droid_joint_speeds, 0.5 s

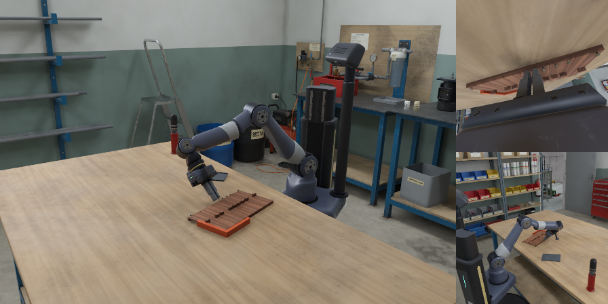R joints 34 50 53 37 96 63, 566 -177 30, 10 66 -75, -99 16 0, 6. Torso joints 247. Base. Camera 1806 550 660, -84 -46 -30, -48 88 0

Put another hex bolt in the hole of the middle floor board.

[-0.01, 0.00, 0.01, 0.00, -0.02, 0.00, 0.97, 0.000, 0.000, 0.000, 0.000]
